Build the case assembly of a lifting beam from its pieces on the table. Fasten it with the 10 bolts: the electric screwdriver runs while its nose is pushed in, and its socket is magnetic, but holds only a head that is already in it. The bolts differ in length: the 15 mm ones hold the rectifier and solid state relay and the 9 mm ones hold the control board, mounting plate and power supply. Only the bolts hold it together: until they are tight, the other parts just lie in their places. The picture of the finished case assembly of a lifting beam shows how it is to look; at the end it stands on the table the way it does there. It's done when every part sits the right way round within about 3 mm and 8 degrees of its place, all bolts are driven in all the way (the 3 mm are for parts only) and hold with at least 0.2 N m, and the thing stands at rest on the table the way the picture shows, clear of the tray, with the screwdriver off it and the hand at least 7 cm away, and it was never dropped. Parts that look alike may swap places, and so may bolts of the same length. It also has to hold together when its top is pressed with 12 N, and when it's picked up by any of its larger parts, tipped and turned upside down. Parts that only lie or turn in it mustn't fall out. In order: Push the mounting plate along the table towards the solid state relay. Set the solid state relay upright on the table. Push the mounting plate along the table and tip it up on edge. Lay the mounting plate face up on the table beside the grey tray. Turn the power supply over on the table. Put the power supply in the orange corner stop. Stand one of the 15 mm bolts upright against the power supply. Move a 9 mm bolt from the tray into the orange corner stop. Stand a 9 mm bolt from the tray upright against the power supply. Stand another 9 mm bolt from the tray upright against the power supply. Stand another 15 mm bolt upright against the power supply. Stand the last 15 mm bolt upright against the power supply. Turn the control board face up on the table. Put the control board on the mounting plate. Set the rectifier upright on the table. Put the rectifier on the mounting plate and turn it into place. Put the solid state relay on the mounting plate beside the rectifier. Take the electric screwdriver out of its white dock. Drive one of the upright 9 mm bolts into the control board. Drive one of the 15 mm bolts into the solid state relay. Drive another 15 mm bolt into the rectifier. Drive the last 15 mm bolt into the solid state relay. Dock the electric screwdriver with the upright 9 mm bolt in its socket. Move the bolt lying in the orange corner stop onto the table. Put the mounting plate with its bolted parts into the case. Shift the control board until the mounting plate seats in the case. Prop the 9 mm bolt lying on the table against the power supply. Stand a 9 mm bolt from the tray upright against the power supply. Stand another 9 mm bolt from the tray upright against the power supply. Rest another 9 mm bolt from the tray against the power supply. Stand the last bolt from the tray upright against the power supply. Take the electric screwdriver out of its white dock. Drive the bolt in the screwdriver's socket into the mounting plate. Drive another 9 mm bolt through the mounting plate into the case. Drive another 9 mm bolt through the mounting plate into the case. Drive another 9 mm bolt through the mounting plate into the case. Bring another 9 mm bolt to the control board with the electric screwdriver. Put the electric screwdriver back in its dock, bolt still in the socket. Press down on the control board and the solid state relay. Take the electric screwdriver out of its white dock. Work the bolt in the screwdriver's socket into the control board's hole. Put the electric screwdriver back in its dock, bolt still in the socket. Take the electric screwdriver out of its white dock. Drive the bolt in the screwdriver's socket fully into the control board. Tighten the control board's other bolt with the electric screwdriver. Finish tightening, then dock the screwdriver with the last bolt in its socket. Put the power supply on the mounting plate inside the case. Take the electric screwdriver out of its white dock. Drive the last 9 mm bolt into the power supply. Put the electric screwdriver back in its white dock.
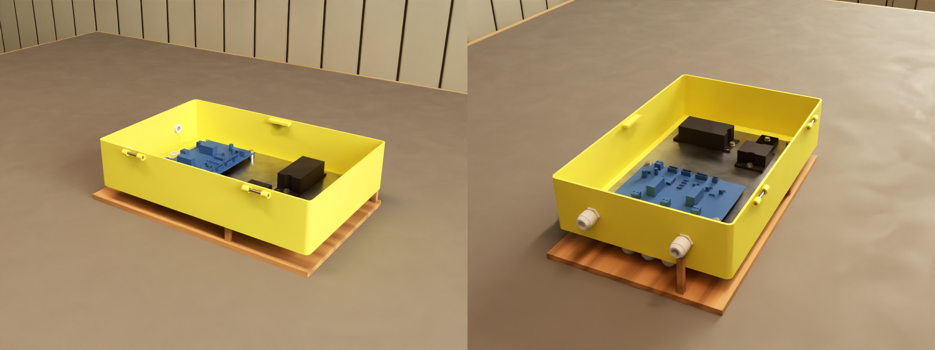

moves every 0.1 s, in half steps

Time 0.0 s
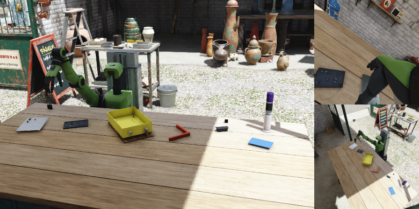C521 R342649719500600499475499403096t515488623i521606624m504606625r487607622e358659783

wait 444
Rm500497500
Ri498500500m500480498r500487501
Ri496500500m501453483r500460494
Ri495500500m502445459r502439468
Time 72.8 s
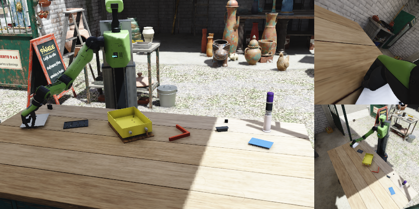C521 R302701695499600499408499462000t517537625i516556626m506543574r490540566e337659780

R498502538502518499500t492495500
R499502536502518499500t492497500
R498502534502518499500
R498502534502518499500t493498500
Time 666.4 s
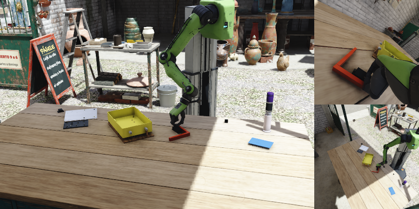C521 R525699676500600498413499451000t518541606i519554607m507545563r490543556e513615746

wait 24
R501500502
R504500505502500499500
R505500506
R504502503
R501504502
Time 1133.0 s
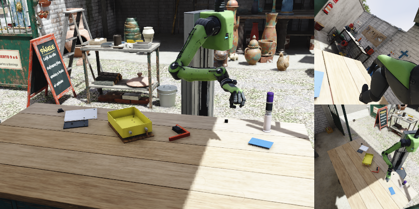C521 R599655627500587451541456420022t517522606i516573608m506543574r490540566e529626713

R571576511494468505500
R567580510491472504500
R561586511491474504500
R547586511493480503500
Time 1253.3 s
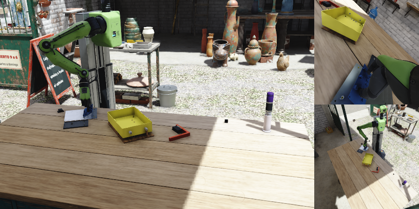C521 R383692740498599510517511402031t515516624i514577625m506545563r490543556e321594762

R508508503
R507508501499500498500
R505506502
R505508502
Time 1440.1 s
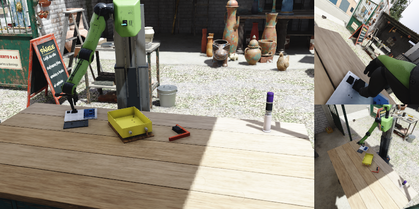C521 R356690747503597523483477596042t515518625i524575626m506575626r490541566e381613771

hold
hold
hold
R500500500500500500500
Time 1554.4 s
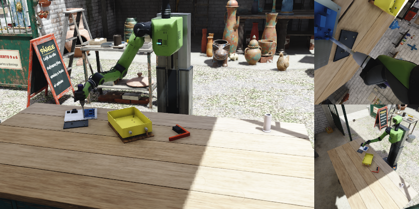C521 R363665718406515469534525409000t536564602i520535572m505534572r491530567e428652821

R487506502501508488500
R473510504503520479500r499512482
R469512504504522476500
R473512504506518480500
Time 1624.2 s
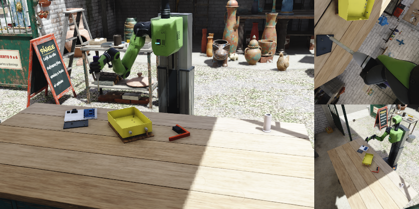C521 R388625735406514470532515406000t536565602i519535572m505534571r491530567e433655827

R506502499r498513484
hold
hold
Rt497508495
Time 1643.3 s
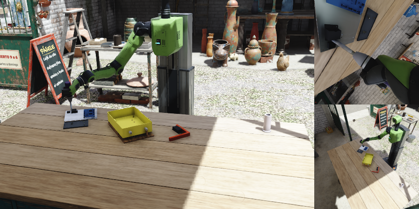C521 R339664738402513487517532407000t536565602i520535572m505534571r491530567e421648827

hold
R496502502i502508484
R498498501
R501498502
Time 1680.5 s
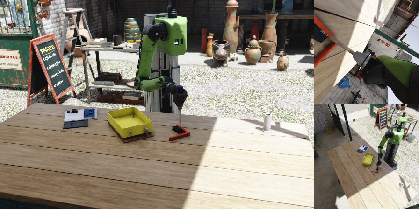C521 R525655658481513403597515483000t537565602i520535572m506534571r491530567e470660766

hold
hold
R500512504
R501524506m499511485
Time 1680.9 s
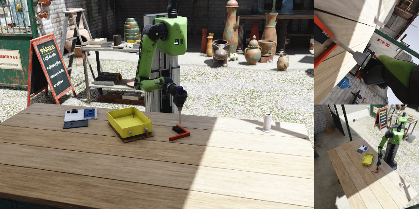C521 R524657658481513403597515483000t537565602i520535572m506534571r491530567e470660766

R503526505
R502516504502500499500
R502508504
R500506504
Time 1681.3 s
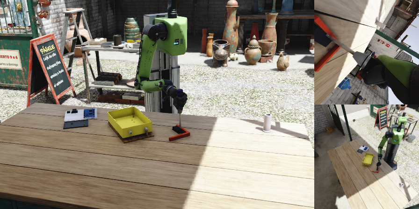C521 R525660658481513403597515483000t537565602i520535572m505534571r491530567e471661768

Rt497506497
hold
hold
R502500504
hold
Ri501508484
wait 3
Rm500511485
hold
Ri502508484
hold
hold
R501498502r498513484
hold
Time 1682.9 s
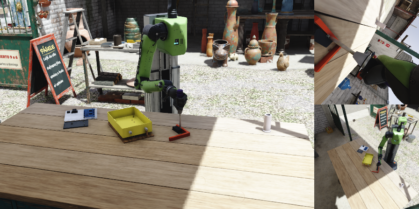C521 R525661658481513403598515483000t536565602i519535572m505534571r491530567e471661768

hold
R500500504m501511485
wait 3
Ri503508484
Rr499513484
hold
Rm500511484
hold
R502500504
R502502504m499511485
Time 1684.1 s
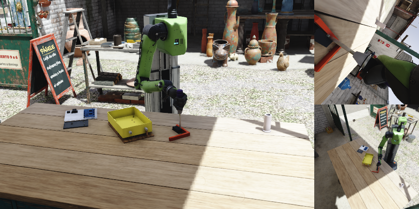C521 R525661658481513403597515483000t537565602i520535572m506534571r491530567e471661768

R502504504
R501502502
R500502500
Ri502508484
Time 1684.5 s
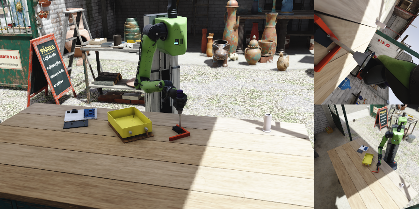C521 R525661658481513403597515483000t537565602i520535572m505534571r491530567e471661768

R499504498
hold
R499506498
R499506498
Rt498506496
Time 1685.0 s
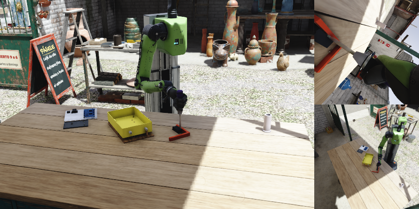C521 R525662658481514403597514483000t537565602i520535572m505534571r491530567e471661768

R499506498m500511485
hold
R498506496
R499506498
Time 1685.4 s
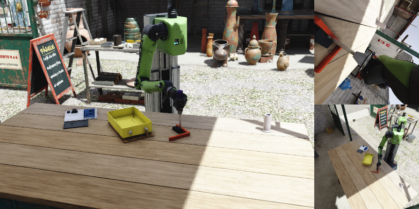C521 R525662658481514403598514483000t537565602i520535572m505534571r491530567e471661768

R499504498
R500502500m501511485
R500500500t497506497
R500498500
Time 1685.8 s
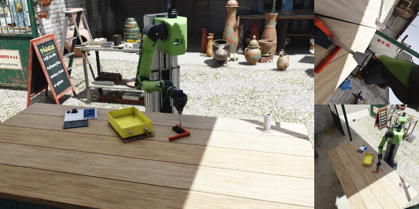C521 R525662659481514403598514483000t537565602i520535572m506534571r491530567e471661768

R499496498
R499488498
R499476498
R500466500
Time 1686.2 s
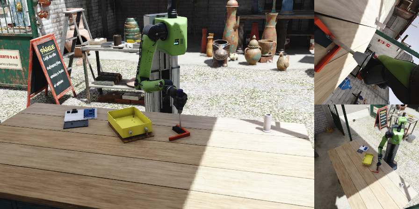C521 R525660658481514403597515483000t537565602i520535572m506534571r491530567e471661768

R499468503m500511485
R499478503500500500500
R501488502
Rt497506496m499511485
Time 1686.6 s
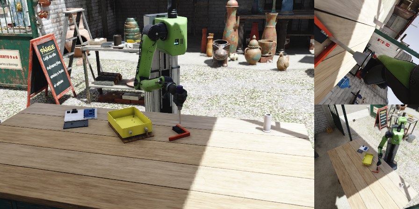C521 R524655658481513403597515483000t537565602i520535572m506534571r491530567e470660766

hold
hold
hold
hold
hold
hold
hold
hold
hold
Rt497505497m500511485
hold
hold
hold
hold
hold
hold
hold
Rt498505498
hold
hold
hold
hold
Rm501511485
hold
hold
hold
Rt497506496
Rm500511485
hold
hold
hold
Rm499511485
hold
hold
hold
hold
hold
hold
hold
hold
hold
Rm500511485
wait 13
Rm501511485
hold
hold
hold
hold
Rm500511485
Ri501509484
hold
hold
Rt497506497
Rm499511485
hold
Ri502508484
hold
hold
hold
hold
Rr499513484
Ri503508484m500511485
hold
hold
R502502504
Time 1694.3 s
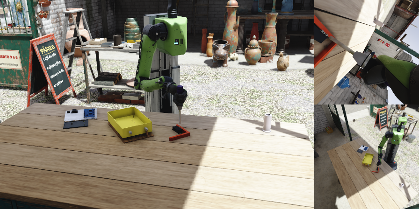C521 R524655658481513403597515483000t536565602i520535572m505534571r491530567e470660766

R502504504
hold
R502502504m501511485
R501514506
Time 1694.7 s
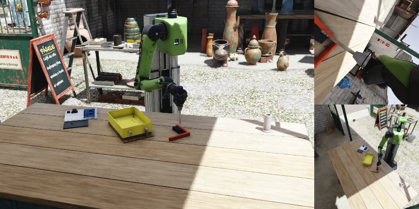C521 R525656658481513403597515483000t536565602i520535572m506534571r491530567e470660766

R501524506
R502524504
R502514504
R502508504502500499500m500511484
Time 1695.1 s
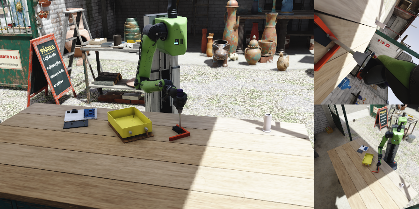C521 R525660658481513403597515483000t536565602i520535572m506534571r491530567e471661768

R501506506
Rt498506496
hold
Rm499511485
hold
hold
hold
Ri502508484
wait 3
R501500502
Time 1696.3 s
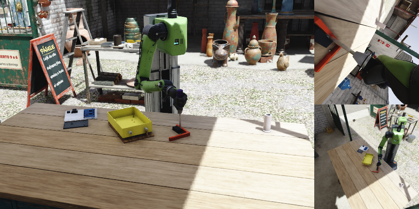C521 R525661658481513403598515483000t537565601i520535572m505534571r491530567e471661768

R500500500
Rt497506497
R501498502
Rm500511485
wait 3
Rt497506497
Rr498513484
hold
Ri501509484
hold
hold
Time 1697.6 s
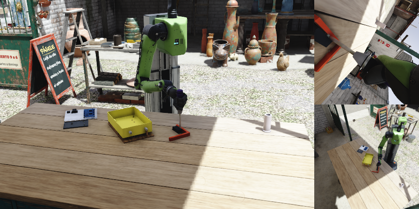C521 R525661658481513403597515483000t536565602i519535572m505534571r491530567e471661768

Rt497506496
R502502504
R501504502
Ri502508484r499513484
R498502501
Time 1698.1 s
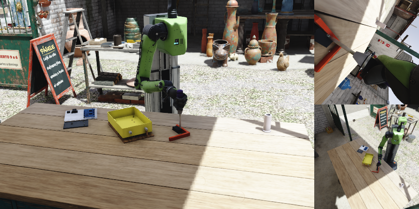C521 R525661658481513403597515483000t536565602i519535572m505534571r491530567e471661768

R499502498
R499504498
R499504498
R499506498i503508484m501511485
R498508496
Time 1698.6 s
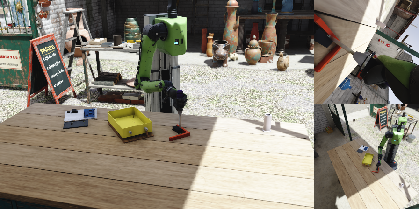C521 R524662657481514403597514483000t536565602i519535572m506534571r491530567e471661767

R499508498
R499508498
hold
hold
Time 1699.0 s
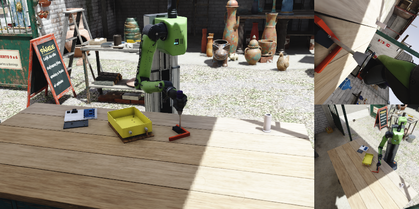C521 R524662658481514403597514483000t536565602i520535572m506534571r491530567e471661768

hold
R501502497m500511485
R502498499
R501496502
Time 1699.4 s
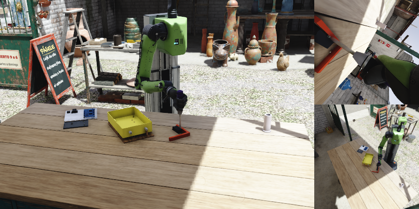C521 R525662658481514403597515483000t536565602i520535572m506534571r491530567e471661768

R501496502
R500492500
R500484500t498506497
R501474502
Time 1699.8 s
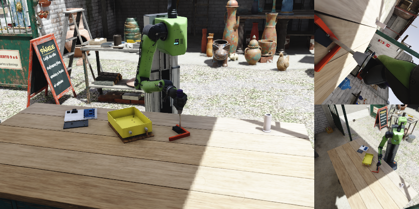C521 R525660658481513403597515483000t537565602i520535572m506534571r491530567e471661768

R501470502
R501470502500500500500m499511485
R501476502
hold
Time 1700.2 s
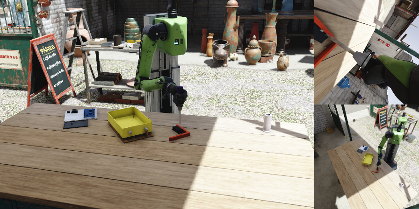C521 R525655658481513403597515483000t537565602i520535572m505534571r491530567e470660766

R502496504502500499500
hold
hold
Rt497506496
hold
hold
Ri502508484
Rm500511485
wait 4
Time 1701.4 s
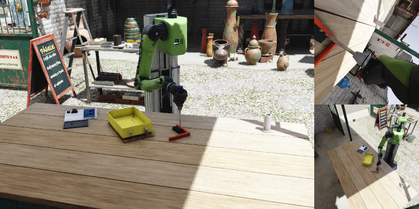C521 R525655658481513403597515482000t537565602i520535572m505534571r491530567e470660766

Rr499513484
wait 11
Rm501511485
hold
hold
hold
Ri501509484
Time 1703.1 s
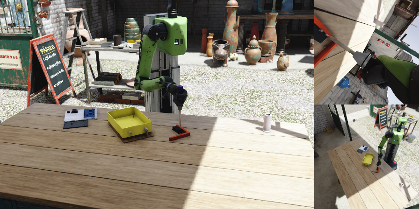C521 R525655658481513403597515482000t537565602i520535572m506534571r491530567e470660766

Rm500511485
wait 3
Rm499511485
hold
Ri502508484
Rt497506497
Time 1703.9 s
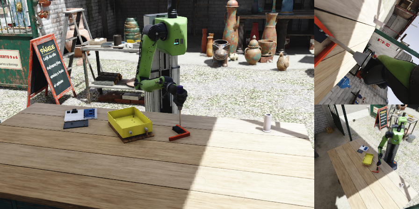C521 R525655658481513403597515482000t536565602i519535572m505534571r491530567e470660766

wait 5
Ri503508484m500511485
hold
hold
Rr498513484
hold
hold
hold
Rt498506496
hold
hold
